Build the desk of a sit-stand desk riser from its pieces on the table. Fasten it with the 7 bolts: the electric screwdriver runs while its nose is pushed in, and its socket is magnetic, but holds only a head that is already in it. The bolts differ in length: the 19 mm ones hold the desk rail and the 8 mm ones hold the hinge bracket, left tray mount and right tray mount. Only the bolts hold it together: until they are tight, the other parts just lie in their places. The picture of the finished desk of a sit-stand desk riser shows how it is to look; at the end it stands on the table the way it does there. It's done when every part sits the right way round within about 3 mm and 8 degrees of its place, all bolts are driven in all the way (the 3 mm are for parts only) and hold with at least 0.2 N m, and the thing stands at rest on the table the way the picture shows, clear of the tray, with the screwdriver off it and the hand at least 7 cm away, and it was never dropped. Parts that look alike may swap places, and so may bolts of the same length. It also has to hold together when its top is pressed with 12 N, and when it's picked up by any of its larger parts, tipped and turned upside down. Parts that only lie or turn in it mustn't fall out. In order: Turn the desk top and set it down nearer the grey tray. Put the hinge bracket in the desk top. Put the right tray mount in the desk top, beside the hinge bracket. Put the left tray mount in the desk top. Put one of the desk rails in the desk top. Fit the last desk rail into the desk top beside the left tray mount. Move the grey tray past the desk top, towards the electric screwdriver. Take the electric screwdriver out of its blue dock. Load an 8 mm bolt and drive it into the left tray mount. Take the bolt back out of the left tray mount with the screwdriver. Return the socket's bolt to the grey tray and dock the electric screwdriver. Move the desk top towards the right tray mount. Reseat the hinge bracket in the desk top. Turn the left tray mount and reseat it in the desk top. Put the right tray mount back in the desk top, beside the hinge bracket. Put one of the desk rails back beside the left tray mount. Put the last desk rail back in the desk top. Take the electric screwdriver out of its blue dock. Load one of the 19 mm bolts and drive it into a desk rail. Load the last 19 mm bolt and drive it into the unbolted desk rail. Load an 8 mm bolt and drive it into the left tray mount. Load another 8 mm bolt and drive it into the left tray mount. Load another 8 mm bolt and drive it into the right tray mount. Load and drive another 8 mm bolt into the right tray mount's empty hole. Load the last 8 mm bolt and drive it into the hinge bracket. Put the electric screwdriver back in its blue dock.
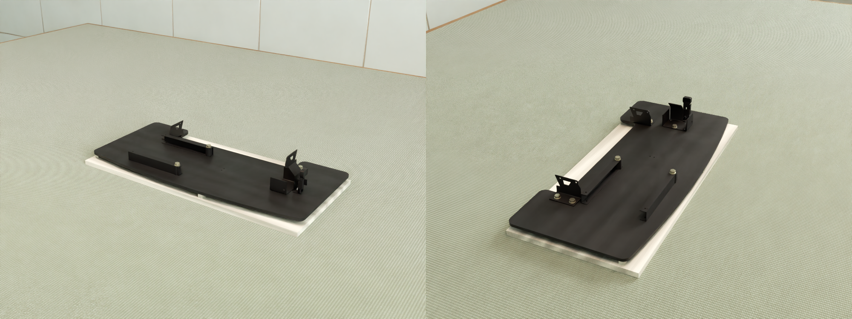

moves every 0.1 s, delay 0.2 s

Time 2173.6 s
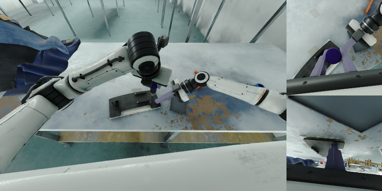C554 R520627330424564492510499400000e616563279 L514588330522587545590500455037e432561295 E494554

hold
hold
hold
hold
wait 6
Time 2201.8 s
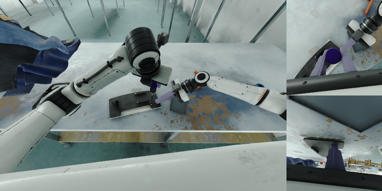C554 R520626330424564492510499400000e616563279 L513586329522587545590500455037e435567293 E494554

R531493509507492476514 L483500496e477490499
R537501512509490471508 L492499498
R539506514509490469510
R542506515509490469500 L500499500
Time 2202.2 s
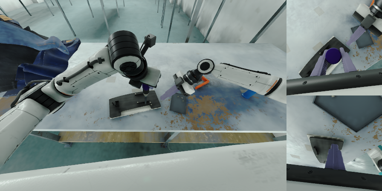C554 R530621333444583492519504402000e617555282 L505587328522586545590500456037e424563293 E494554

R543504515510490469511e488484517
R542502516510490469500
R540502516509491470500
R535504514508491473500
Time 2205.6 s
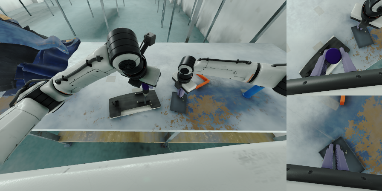C554 R562630345523597512547500412008e606547295 L505586328522587545590500456037e424562293 E494554

R500502500
R500502500500501500492
Re499497501
hold
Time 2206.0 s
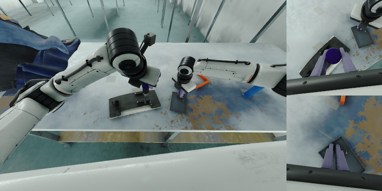C554 R562630345523597512547500412008e606548295 L505586328522587545590500456037e424562293 E494554

hold
hold
hold
hold
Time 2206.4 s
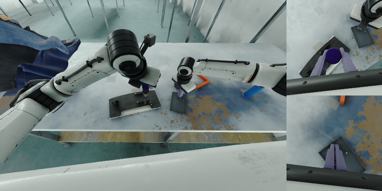C554 R562631345523597512546500411002e606547295 L505586328522587545590500456037e423562293 E494554

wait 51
R500499500
R499491499499500501500
R498484496498502505500
R493487489495506516500
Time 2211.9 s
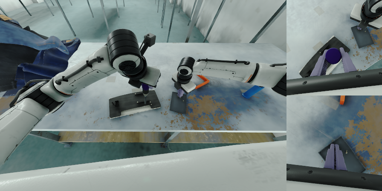C554 R562631345523597512546500411002e606547295 L505586328522587545590500456037e423562293 E494554

R487494484491509525500 L502498500500499499500
R485497483489510529500 L509496502500495495500
R484496483489511530500 L518493504500489490500
R484495483490511529500 L527489506499484485500
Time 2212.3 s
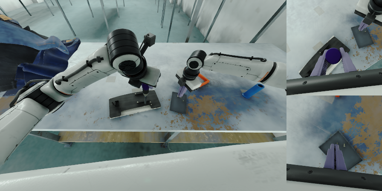C554 R559626341502600503539502408002e613546289 L505586328522586545590499456037e424562293 E494554

R486494485491510527500 L533487508499480482500
R489495490493507521500 L535486509499478480500
R493497494496505514500 L534489508500480481500
Re503498496 L529500506500485486500e520509496
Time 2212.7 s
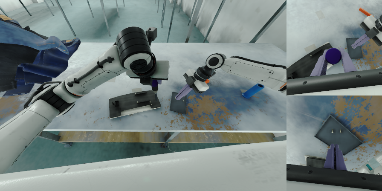C554 R552624334460591492523501403002e621549279 L516582331529582550595480478037e432565293 E494554

L522510504500491491500
L512512502
R500500499499500500500 L505511501500500499500
L503508500
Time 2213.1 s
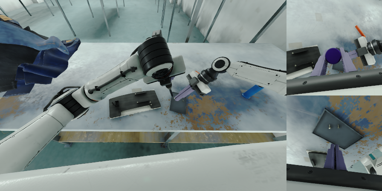C554 R550623332448585491518500402002e623550276 L529582334533575557591459501037e442570292 E494554

L502505500
L502502499
hold
hold
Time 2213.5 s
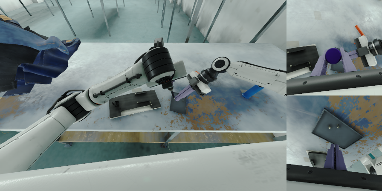C554 R550623332448585490518500402002e623550276 L531586334534575557591458501037e443572290 E494554

hold
hold
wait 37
L501501498
L503502497
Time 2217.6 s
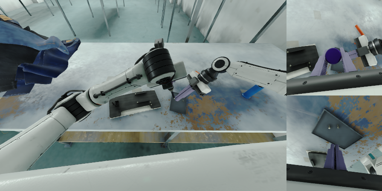C554 R550623332448585490518500402002e623550276 L531586334534575557591458501037e443572290 E494554

L503501497
L501500499
L500501500
hold
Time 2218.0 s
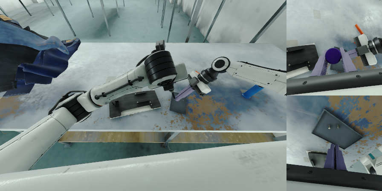C554 R550623332448585490518500402002e623550276 L532587333534575557591458501037e443572290 E494554

L500500500
L500500500
L501500500
hold
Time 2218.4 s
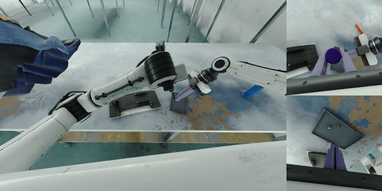C554 R550623332448585490518500402002e623550276 L532587333534575557591458501037e443573290 E494554

L501500499
R500499500
R500499500 L501501500
L501501500500499499500
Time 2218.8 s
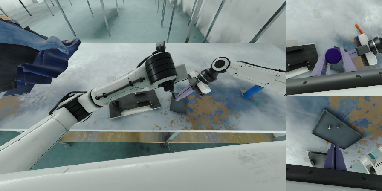C554 R550623332448585490518499402002e623550276 L533588333534575557591458501037e444573290 E494554

L500501500498495499500
L499500500496492499500
L499500500496492499500
L499500500498495499500
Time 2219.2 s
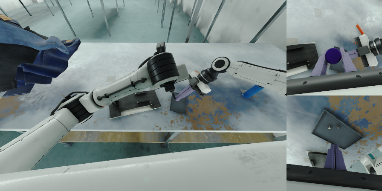C554 R550623332448585490518499402001e623550276 L533588333532576557590458506037e445573290 E494554

L500500500501502500500
L502499499505509501500
L503499499506513501500
L502499500506513501500
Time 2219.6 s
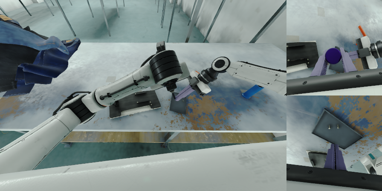C554 R550623332448585490518500402001e623550276 L532588333531576557590458509037e447573290 E494554

L502499500505511501500
hold
L500500500499497500500e502497502
L499501500496491499500
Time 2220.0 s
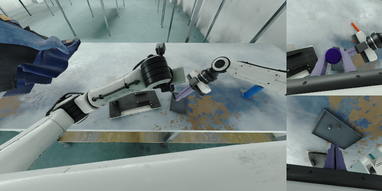C554 R550623332448585490518500402001e623550276 L533588333539572557591459489037e441574289 E494554

L499501500495489499500
L499501500496490499500
hold
L500500500499499499500
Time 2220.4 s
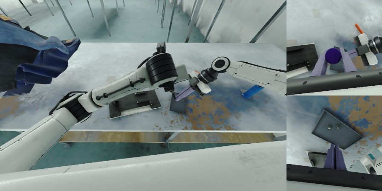C554 R550623332449585490518499402002e623550276 L533588333534575557591458501037e444573290 E494554

hold
hold
L501500500
hold
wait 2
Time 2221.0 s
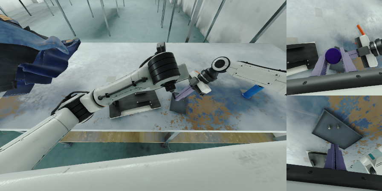C554 R550623332449585490518500402001e623550276 L533588333532576557590458506037e445573290 E494554

hold
hold
hold
hold
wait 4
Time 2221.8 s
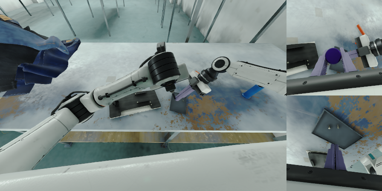C554 R550623332448585490518500402000e623550276 L533588333532576556590458506037e445573290 E494554

hold
hold
hold
R500501500500500500514
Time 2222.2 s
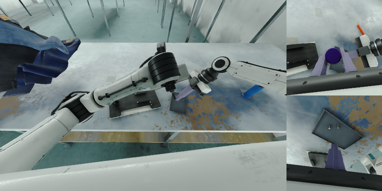C554 R550623332448585490518500402000e623550276 L533589333532576557591458506037e445573290 E494554

R500501500500500500512
hold
hold
hold
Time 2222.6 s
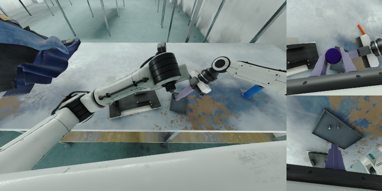C554 R550623332448585490518500402000e623550276 L533589333531576557591459506037e446573290 E494554

hold
hold
R502496500
R505492501500500500510
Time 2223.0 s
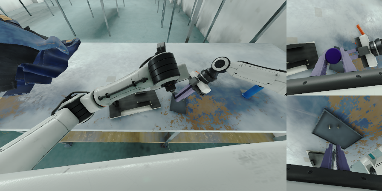C554 R550623332448585490518500402012e623550276 L533589333532576557590457506037e445573290 E494554

R509490502
R512490502
R508493502
hold
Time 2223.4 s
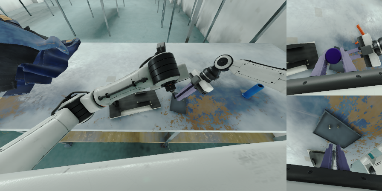C554 R553620333448585490518500402012e624549275 L533589333532576557590457506037e445573290 E494554

hold
hold
R500500499
hold
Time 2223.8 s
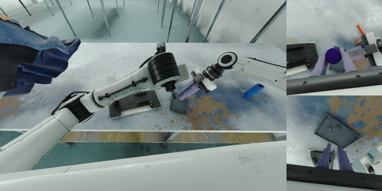C554 R555619333448585490518500402022e624548275 L533589333532576557590457506037e445573290 E494554

hold
hold
hold
hold
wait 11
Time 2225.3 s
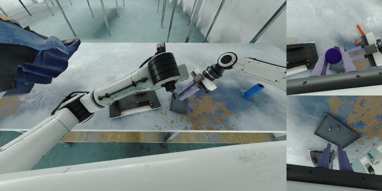C554 R555619333448585490518500402022e624548274 L533589333532576557590457506037e445573290 E494554

hold
hold
hold
hold
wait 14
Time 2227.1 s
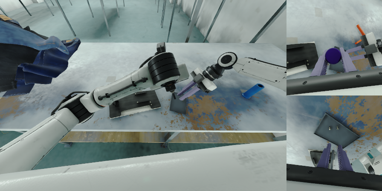C554 R555619333448585490518500402022e624548274 L533589333532576557590457506037e445573290 E494554

hold
hold
hold
hold
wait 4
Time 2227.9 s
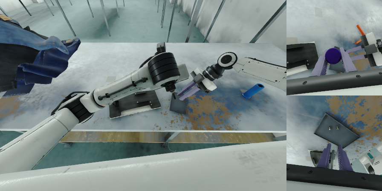C554 R555619333448585490518500402022e624548274 L533589333532576557590457506037e445573290 E494554

hold
hold
hold
hold
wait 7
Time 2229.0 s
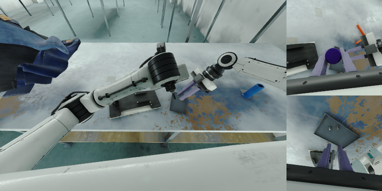C554 R555619333448585490518500402022e624548274 L533589333532576557590457506037e445573290 E494554

hold
hold
hold
hold
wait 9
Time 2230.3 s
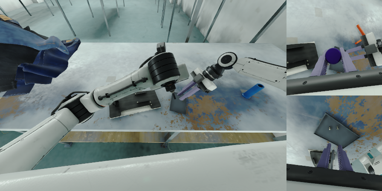C554 R555619333448585490518500402022e624548274 L533589333532576557590457506037e445573290 E494554

hold
hold
hold
hold
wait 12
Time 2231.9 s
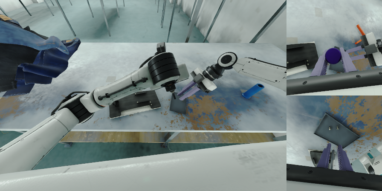C554 R555619333448585490518500402022e624548274 L533589333532576557590457506037e445573290 E494554

hold
hold
hold
hold
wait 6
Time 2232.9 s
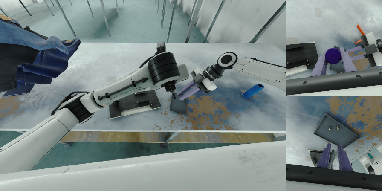C554 R555619333448585490518500402022e624548274 L533589333532576557590457506037e445573290 E494554

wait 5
L500498500
L500491499
L498483499
L487480496501506503500
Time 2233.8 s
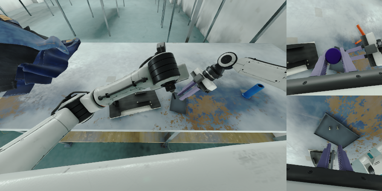C554 R555619333448585490518500402022e624548274 L533588333532576557590457506037e445573290 E494554

R499500500501499500504 L472483494502514506500
R492500497503496498500 L460490494503520507500
R484501494506492496500 L456498493504522507500e445498496
R474501490510487493500 L455502492504523508500
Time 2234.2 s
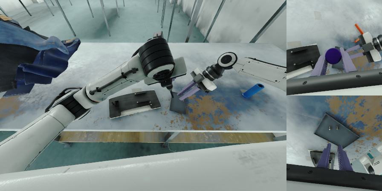C554 R554619333448585490519500402022e624548274 L527581332534577554592462496037e440570292 E494554

R466500486513483492503 L456502491504523509500
R461498485515481491500 L456502492503523509500
R460499486515481490503e483498522 L456501492503524509500
R460499487515480490500 L455501492504524509500
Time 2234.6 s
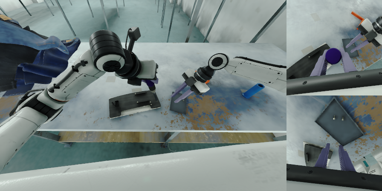C554 R544619329458591494537511408029e622548278 L508581328543578546589474462037e416569288 E494554

R461498487515480490503 L456502491504523508500
R460498487515480491500 L456503490503523508500
R459498488515480491503 L455502491504523509500
R458498488515480490500e456499531 L458503493504521508500
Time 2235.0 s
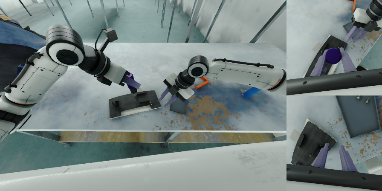C554 R526619323473596505565523428035e613548289 L488582325547582534572487431037e397566279 E494554

R458498486515481490500 L464505493503518507500
R458496486515481491500 L477507495502511505500
R459495487515480491500 L490509498500505502500
R459495487515480490500e440493518 L498509499500501501500
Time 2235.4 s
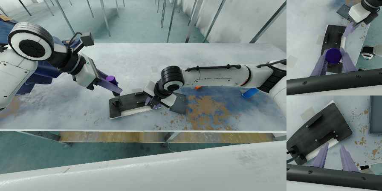C554 R507618317484596521587524457038e594549302 L470584321547585523547498412037e384563269 E494554

R458496486515480490505 L500508499
R457495486515480491500 L500504500
R457495487515480491500e438491501 L500501500
R460497490514482491500
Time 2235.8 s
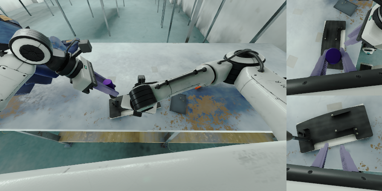C554 R489616312489591539598516491038e567547310 L467588320545586522543500410037e383564267 E494554

R466501493512485493500
R478506500507490496497
R491511506
R498508506
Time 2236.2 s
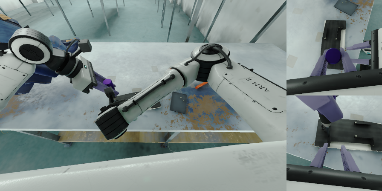C554 R473614307488584553598503517043e543543309 L467588321546586522544500410037e383563267 E494554

R500503502
hold
hold
hold
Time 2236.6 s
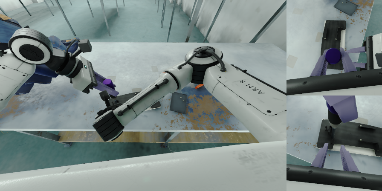C554 R469617309487582556597500523040e541544309 L467588321546586522543500410037e383564267 E494554

R500500500501500500500
hold
R500500499500500500500
hold
hold
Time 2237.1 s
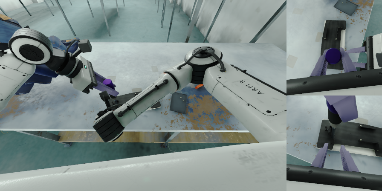C554 R469617309487582556597500523040e541544309 L467588321546586522544500410037e383564267 E494554

hold
hold
hold
hold
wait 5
